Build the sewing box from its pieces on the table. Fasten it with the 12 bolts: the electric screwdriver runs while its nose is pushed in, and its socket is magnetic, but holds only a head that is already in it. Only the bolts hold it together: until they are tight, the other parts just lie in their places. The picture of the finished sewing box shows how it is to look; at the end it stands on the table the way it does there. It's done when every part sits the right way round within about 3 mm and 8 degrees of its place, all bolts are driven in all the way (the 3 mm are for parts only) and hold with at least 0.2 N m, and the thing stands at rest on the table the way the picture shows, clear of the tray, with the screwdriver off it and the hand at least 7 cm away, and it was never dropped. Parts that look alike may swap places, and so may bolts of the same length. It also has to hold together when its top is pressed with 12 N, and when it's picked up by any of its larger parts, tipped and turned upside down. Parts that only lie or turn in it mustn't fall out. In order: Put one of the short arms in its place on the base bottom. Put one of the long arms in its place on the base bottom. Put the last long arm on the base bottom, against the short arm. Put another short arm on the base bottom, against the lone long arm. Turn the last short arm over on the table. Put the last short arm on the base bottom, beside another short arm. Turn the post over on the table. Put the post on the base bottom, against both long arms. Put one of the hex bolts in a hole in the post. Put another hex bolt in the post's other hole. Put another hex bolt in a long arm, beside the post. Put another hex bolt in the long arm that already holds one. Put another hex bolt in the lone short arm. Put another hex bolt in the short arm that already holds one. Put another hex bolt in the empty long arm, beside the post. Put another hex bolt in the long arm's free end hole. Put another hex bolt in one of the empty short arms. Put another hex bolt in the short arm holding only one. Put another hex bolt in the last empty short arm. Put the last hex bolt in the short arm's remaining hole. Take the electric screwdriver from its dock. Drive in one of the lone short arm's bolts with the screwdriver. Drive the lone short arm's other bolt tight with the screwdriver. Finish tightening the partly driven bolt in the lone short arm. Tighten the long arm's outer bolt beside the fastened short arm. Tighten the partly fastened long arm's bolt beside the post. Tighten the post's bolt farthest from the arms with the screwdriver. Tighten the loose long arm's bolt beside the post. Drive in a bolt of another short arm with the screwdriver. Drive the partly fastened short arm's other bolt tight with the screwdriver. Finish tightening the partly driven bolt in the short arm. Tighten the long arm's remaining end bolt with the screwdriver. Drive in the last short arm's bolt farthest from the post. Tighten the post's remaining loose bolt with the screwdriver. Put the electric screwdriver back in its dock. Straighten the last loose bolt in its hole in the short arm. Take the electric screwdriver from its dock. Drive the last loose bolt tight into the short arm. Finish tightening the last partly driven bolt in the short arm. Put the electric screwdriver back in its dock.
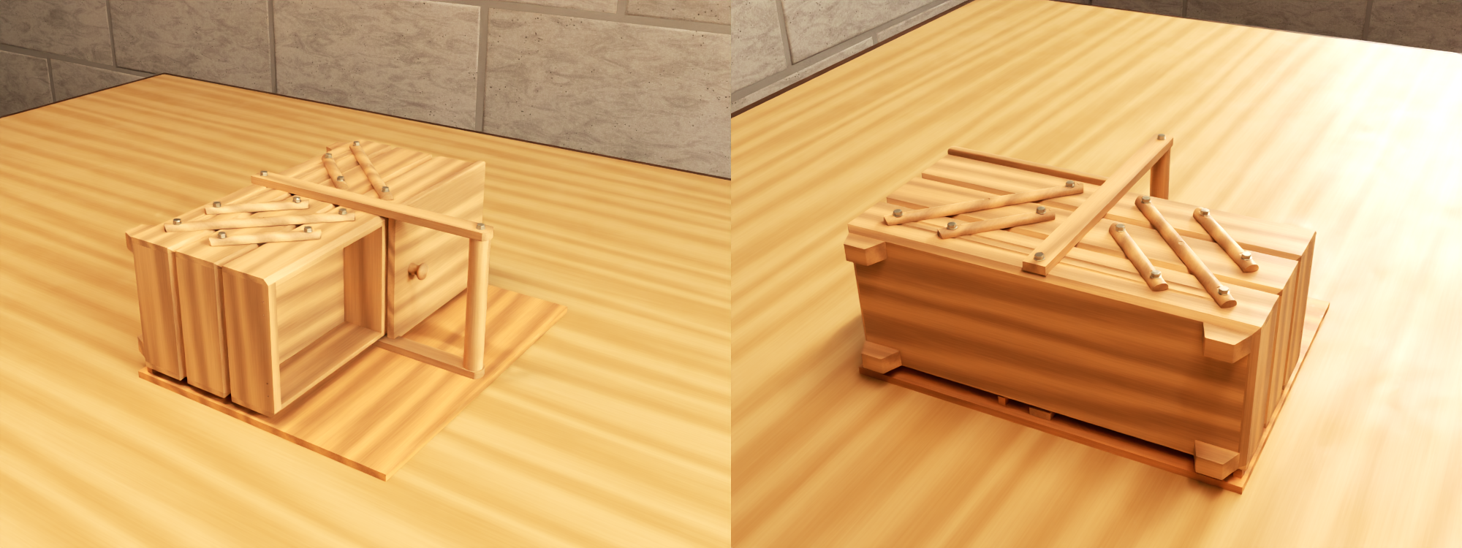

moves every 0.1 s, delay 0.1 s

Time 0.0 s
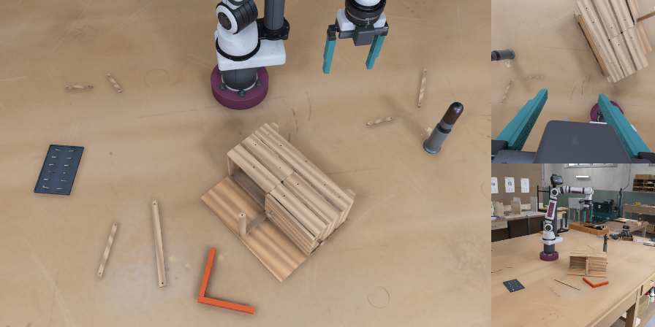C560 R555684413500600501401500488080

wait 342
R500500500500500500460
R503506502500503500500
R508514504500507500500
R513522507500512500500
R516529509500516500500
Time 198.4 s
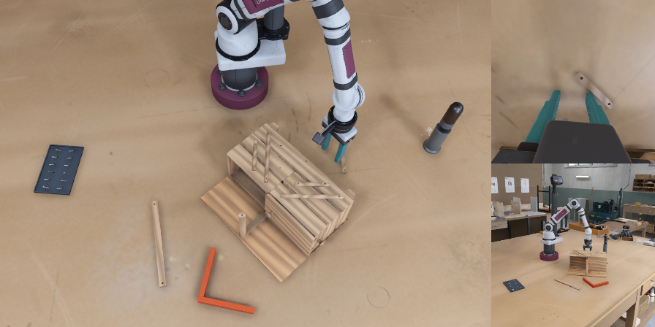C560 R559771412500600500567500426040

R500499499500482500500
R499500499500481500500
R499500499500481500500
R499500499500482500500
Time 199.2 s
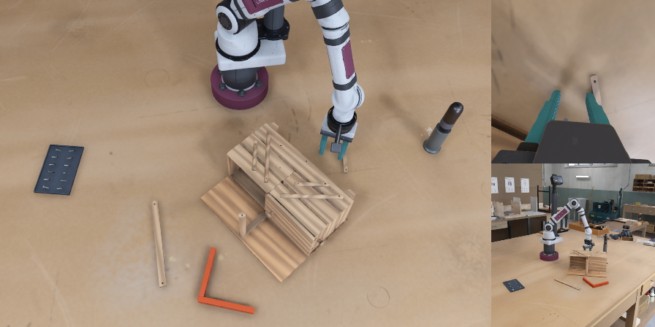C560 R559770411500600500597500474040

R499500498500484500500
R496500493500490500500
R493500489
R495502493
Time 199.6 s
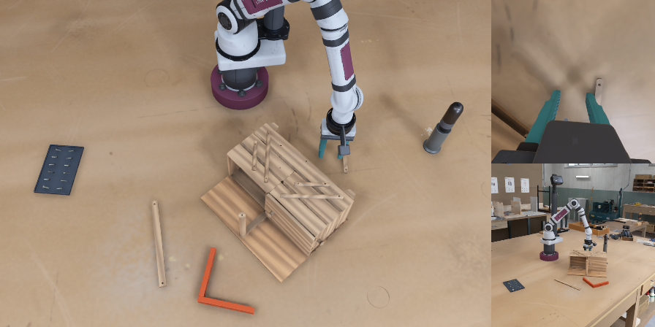C560 R557770409500600500600500493040

R498503498
R497502500
R495500500
R495498500
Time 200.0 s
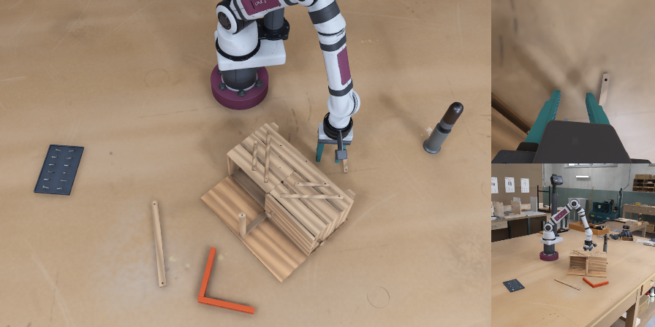C560 R556771407500600500600500493040

R494497501
R494497501
R494497501
R494497500
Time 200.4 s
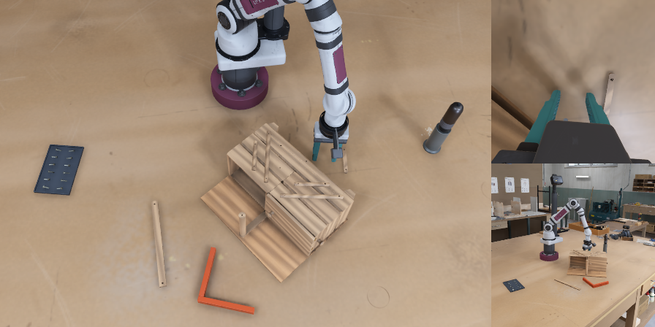C560 R553770408500600500600500493040

R493498500
R493499500
R494498500
R495496500
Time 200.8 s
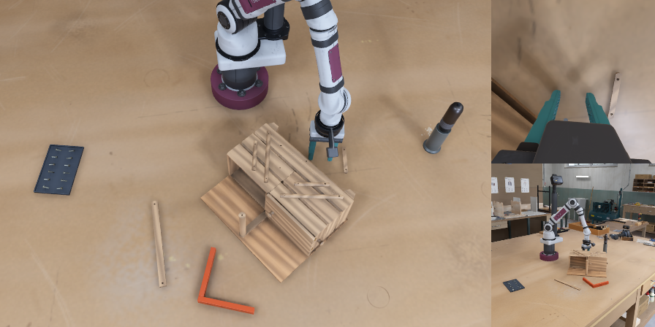C560 R551769408500600500600500493040

R498495498499500500495
R505497487496500501500
R511500477492500501500
R511501476492500500495
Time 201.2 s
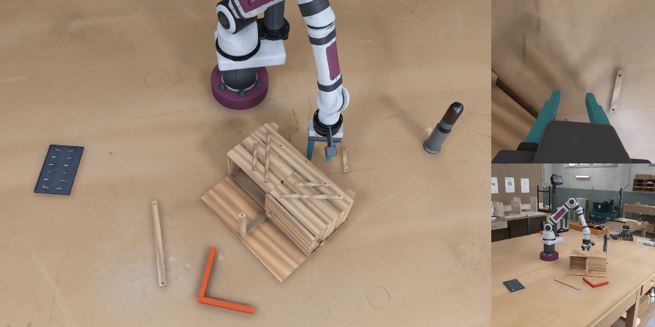C560 R551768404500600496600500493035

R509500482494500500500
R505500491496500500496
R502500497498500500500
hold
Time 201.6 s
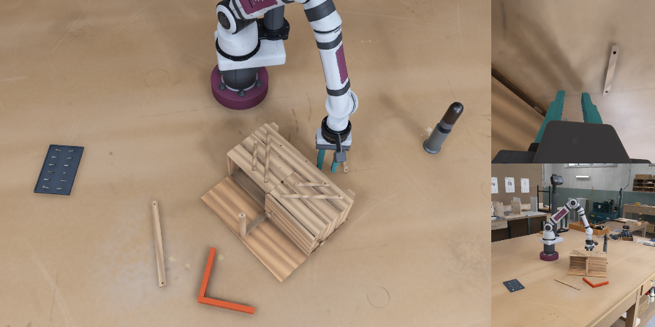C560 R554768398499599488600500493026

hold
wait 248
R500499500500500500514
R503490503501500500500
R508481506502499500500
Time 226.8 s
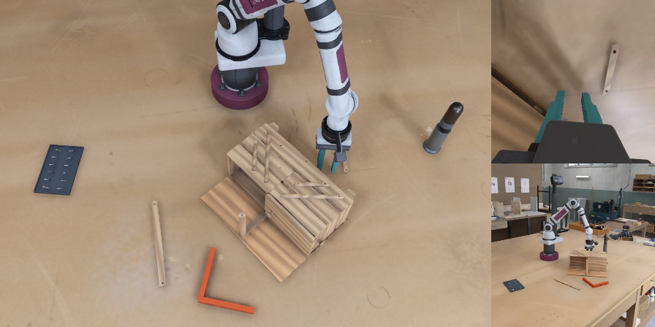C560 R554767398499599488600500493026

R518486515506498500500
R528499523510497500500
R525511520508497499500
R513518512504498499500
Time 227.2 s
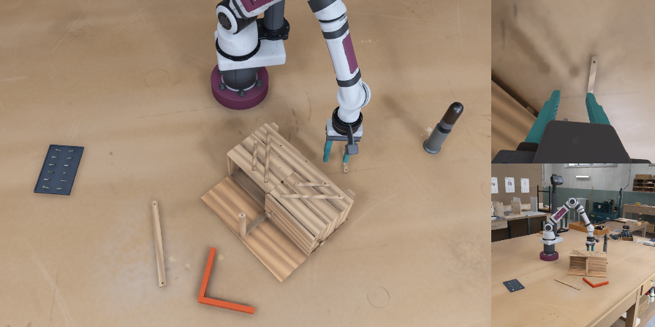C560 R562763404499600496600500495040

R505514505
hold
R500501500
R500500500501500500500
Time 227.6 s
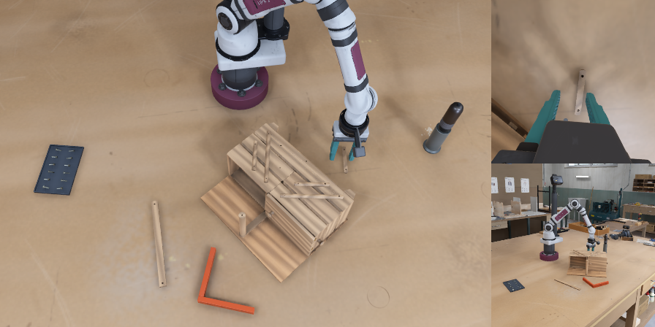C560 R565768407500600499600500497040

hold
hold
hold
hold
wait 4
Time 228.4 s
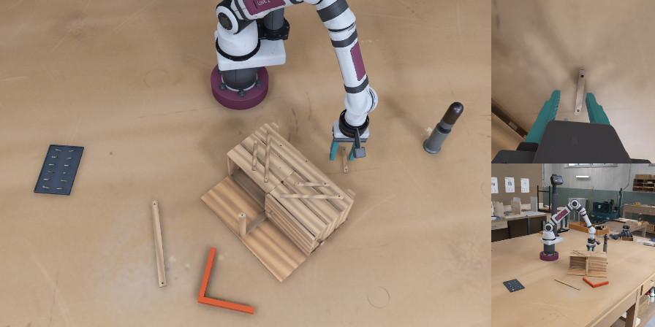C560 R565768407500600500600500497040

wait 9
R500501500
R500505501
R500508501
R500507500
R499505500
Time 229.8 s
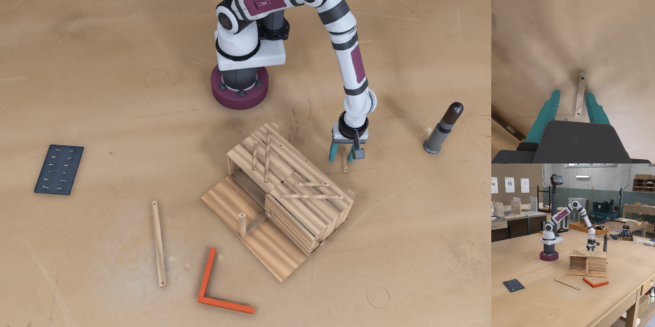C560 R565771407500600500600500497040

R497502500
R495500500
R494498500
R494497501
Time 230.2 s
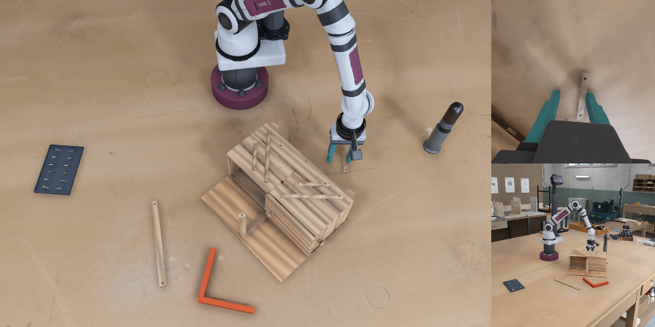C560 R563771407500600500600500497040

R494497500
R494497500
R493498501500500500500
R493498500
